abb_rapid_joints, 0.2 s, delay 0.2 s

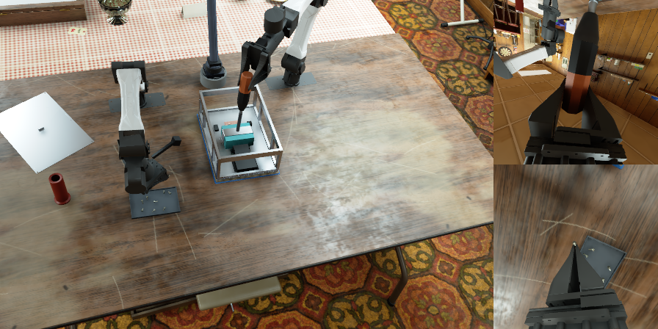R joints -8 40 74 73 72 48, 449 -270 804, -7 32 -94, 85 52 11, 2. L joints 46 -19 116 4 90 -1, 347 -2 1051, 67 -71 -20, 73 68 2, 34. Camera 1401 -410 2071, -58 25 -78, 29 95 9
T_ROB_R: MoveAbsJ [-8.0,39.8,73.8,73.4,72.0,48.5], vmax, fine, tool0;
T_ROB_R: g_MoveTo 2.0;
T_ROB_L: MoveAbsJ [46.5,-18.9,116.5,3.7,89.8,-0.9], vmax, fine, tool0;
T_ROB_L: g_MoveTo 33.8;

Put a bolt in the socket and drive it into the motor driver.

T_ROB_R: MoveAbsJ [-11.2,31.5,88.6,70.8,59.7,52.1], vmax, fine, tool0;
T_ROB_R: g_MoveTo 0.0;
T_ROB_L: MoveAbsJ [57.5,-13.2,116.0,-10.5,101.3,6.2], vmax, fine, tool0;
T_ROB_L: g_MoveTo 23.8;
